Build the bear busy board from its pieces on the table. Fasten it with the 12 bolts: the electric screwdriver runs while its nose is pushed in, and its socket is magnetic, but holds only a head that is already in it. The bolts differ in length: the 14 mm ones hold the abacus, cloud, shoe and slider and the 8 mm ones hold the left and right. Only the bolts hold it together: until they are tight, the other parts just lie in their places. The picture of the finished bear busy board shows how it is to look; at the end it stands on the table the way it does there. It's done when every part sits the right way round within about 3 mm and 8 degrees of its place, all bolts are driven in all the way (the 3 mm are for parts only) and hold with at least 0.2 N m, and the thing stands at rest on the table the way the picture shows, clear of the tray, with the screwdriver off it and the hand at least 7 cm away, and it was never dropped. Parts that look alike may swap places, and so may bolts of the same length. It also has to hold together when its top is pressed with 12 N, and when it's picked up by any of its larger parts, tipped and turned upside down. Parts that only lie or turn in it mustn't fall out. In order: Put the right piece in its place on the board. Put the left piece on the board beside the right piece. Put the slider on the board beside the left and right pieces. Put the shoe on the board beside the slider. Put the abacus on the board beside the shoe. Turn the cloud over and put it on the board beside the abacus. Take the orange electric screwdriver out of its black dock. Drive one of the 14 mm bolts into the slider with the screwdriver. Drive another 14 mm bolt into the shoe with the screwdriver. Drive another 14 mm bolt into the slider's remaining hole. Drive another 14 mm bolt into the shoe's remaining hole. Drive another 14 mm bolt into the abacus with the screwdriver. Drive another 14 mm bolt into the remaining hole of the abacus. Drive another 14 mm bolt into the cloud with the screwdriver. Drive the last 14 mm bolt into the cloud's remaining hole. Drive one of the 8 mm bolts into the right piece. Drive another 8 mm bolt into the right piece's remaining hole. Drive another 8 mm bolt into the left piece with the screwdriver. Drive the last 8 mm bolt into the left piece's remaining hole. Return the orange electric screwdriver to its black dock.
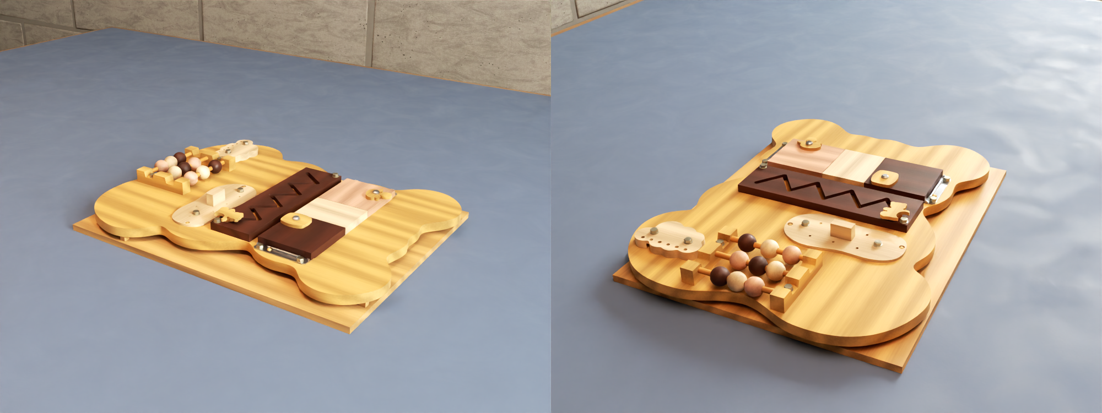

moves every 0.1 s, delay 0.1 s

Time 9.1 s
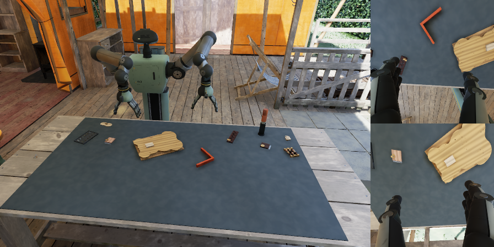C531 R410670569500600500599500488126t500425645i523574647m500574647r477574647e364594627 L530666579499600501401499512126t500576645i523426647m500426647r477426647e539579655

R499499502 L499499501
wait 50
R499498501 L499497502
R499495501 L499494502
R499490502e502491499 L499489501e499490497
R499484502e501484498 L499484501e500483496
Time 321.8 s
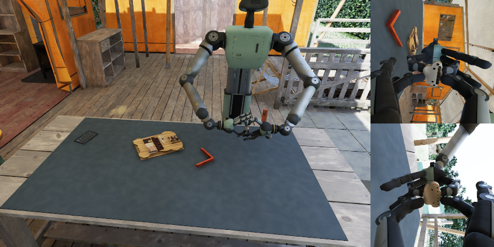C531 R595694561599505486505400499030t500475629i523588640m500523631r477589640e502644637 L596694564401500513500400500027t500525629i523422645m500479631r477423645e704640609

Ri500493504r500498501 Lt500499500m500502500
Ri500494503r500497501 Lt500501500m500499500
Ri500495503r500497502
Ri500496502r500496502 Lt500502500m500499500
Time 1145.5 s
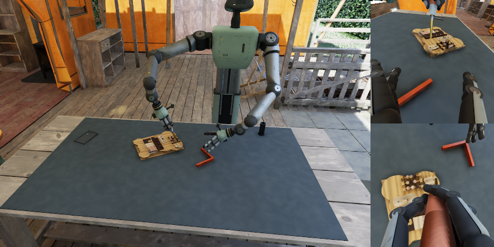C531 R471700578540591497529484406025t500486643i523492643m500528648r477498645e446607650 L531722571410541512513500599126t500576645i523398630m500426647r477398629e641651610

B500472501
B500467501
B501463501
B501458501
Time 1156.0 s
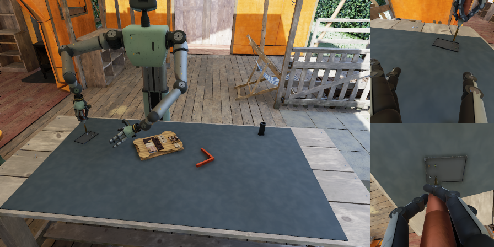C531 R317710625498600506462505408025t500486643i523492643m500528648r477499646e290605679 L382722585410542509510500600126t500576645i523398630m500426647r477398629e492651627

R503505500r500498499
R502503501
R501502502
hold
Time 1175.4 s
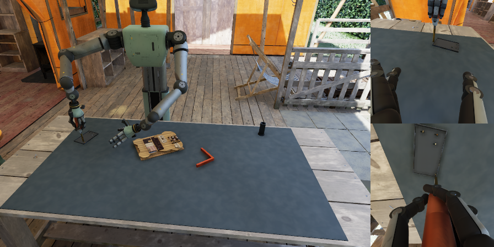C531 R318709593494600494599504483025t500486643i523492643m500529648r477499646e297607660 L382722585410542509510500600126t500576645i523398630m500426647r477398629e493652627

R502506508
R502504503
Rr500496498
R501499500
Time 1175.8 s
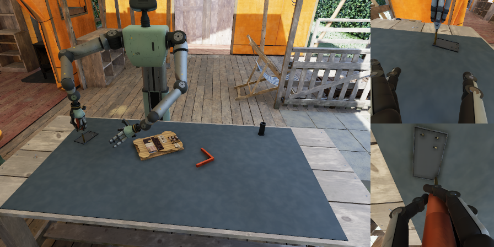C531 R319713595494600493599504483025t500486643i523492643m500529648r477499646e297608661 L382722585410542509510500600126t500576645i523398630m500426647r477398629e493652627

R501499501
hold
hold
hold
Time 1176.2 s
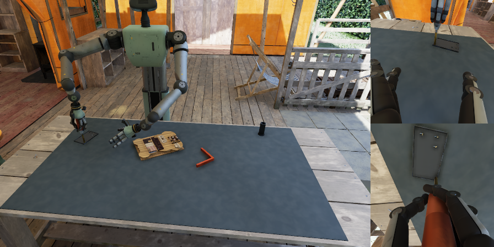C531 R318713595494600493599504483025t500486643i523492643m500528648r477499645e297608661 L382722585410542509510500600126t500576645i523398630m500426647r477398629e493651627

hold
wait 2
R501498501500497500500
R501498501500492500500
R501499502500486500500
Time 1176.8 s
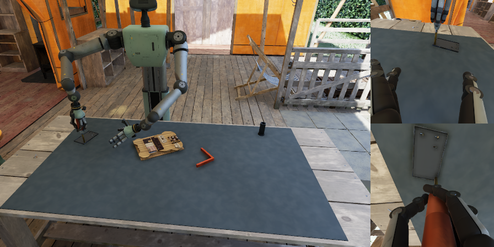C531 R318713595495600493599504487025t500486643i523492643m500528648r477499645e296608661 L382722585410542509510500600126t500576645i523398630m500426647r477398629e493652627

R500499502499478500500
R500498502499474500500
R500498501500474500500
R501499498500479500500
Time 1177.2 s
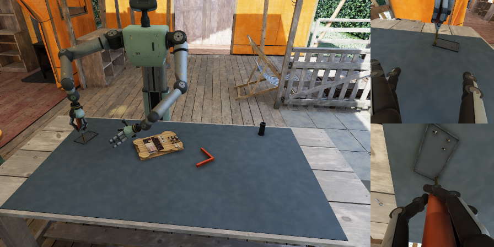C531 R318713595497600491598504520025t500486643i523492643m500529648r477499645e295607663 L382722585410542509510500600126t500576645i523398630m500426647r477398629e493652627

R502499495
R503499494500499501500i500499500
R504499496500504500500
R505499498499507500500e503499494
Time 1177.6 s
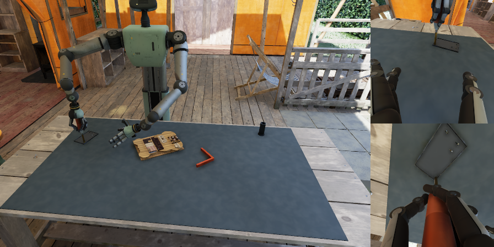C531 R319713593498600491595505532025t500486643i523492643m500528648r477499645e296607661 L382722585410542509510500600126t500576645i523398630m500426647r477398629e492651627

R506499499499506500500
R506499499499504499500
hold
hold
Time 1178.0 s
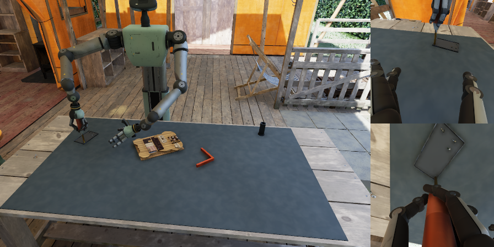C531 R319713593496600492597506525025t500486643i523492643m500528647r477499645e297607660 L382722585410542509510500600126t500576645i523398630m500426647r477398629e492651627

hold
hold
hold
hold
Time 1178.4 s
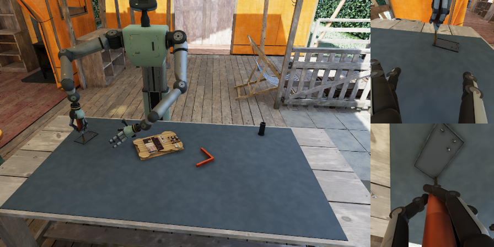C531 R319713593496600492597506525025t500486643i523492643m500528647r477499645e297607659 L382722585410542509510500600126t500576645i523398630m500426647r477398629e492651627

hold
hold
R504499499498498498500
R504499498498496497500
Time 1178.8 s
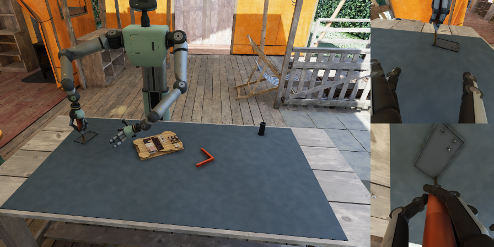C531 R319713593496600492596506526025t500486643i523492643m500528647r477499645e297607659 L382722585410542509510500600126t500576645i523398630m500426647r477398629e492651627

R505499498498493497500
R506498497498490497500
R506497497498488497500
R506496497498489496500
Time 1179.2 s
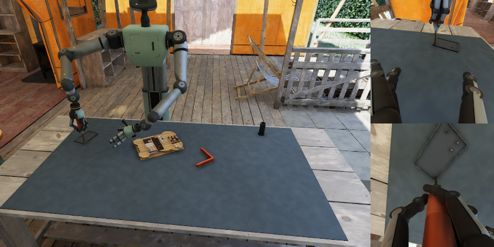C531 R320713593498600492592505538025t500486643i523491643m500528648r477499645e297606660 L382722585410542509510500600126t500576645i523398630m500426647r477398629e492651627

R506493497498491496500
R502491498499494498500i500498499
R501488497499497499500
R501489498
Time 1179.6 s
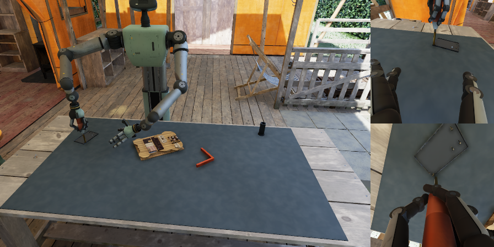C531 R321710591502600490587503549025t500486643i523492643m500529648r477499645e296605660 L382722585410542509510500600126t500576645i523398630m500426647r477398629e492651627

R501491498
R501494497
hold
hold
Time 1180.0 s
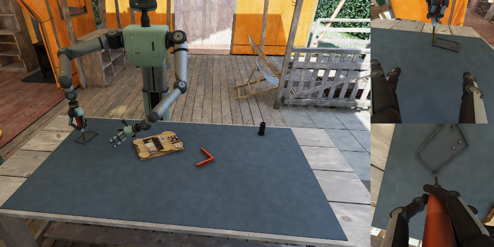C531 R321708589502599490587503549025t500486643i523492643m500529647r477499645e296604660 L382722585410542509510500600126t500576645i523398630m500426647r477398629e492651627

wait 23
Ri500497499
hold
hold
R501498502499502500500i500497498
R501498504498506500500
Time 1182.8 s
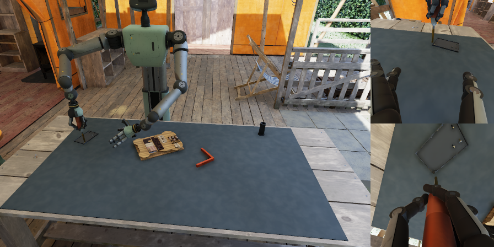C531 R321708589502599490587503548025t500486643i523492643m500529648r477499645e296604660 L382722585410542509510500600126t500576645i523398630m500426647r477398629e492651627

R502500508497515498500
R503502513494526496500
R503504518492535494500
R502503519491539492500i500498499
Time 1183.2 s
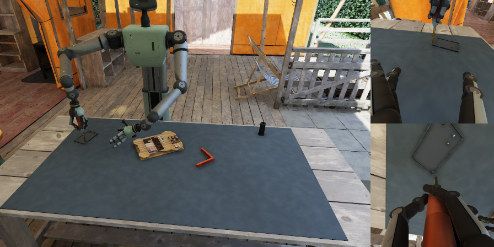C531 R322709593502598482598502520025t500486643i523491643m500529647r477499645e293605669 L382722585410542509510500600126t500576645i523398630m500426647r477398629e492651627

R502503519491541490500
R503504519490542488500
R502505520490543486500
R501504518490541484500
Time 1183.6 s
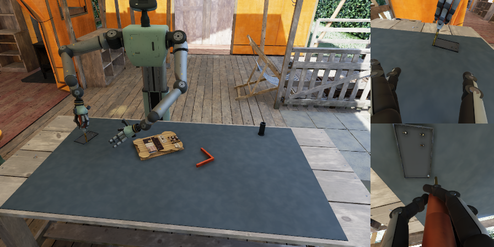C531 R322712601501594467590484459025t500486643i523491643m500529647r477499645e289604683 L382722585410542509510500600126t500576645i523398630m500426647r477398629e492651627

R502503517490539483500
R503504518490538482500
R503505519490537481500
R502504520490538478500
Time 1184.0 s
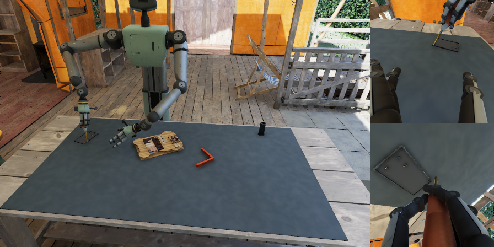C531 R323714608501588452544457421025t500486643i523491643m500528647r477499645e287602693 L382722585410542509510500600126t500576645i523398630m500426647r477398629e492651627

R502504521489538476500
R502504520489536476500
R503504518489533475500
R503505517489532474500
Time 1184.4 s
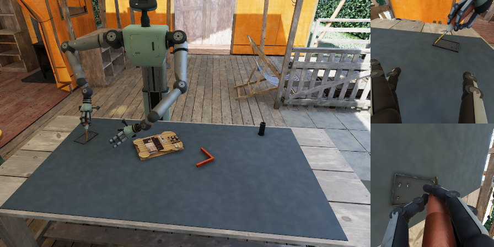C531 R323717616500579439479440423025t500486643i523491643m500528647r477499645e287602698 L382722585410542509510500600126t500576645i523398630m500426647r477398629e492651627

R503505517489532472500e502512499
R504504517489531470500
R503504517489530469500
R503506519489528469500
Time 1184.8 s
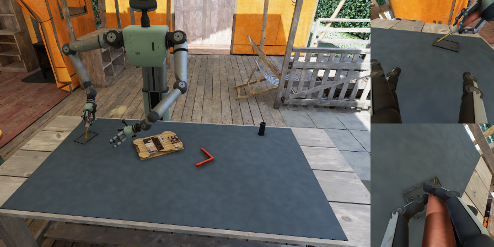C531 R325719623500568427423453456025t500486643i523491643m500529647r477499645e288608698 L382722585410542509510500600126t500576645i523398630m500426647r477398629e493652627

R503506516490524473500r500497499
R502507512492519479500
R502508507495512485500t500525486
R502507504497506493500
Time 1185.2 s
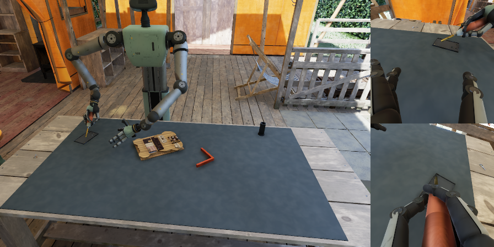C531 R325723629498558418402483490025t500486643i523491643m500529647r477499645e291618699 L382722585410542509510500600126t500576645i523398630m500426647r477398629e492652627

R501503502499502498500
R501500501r500496498
hold
hold
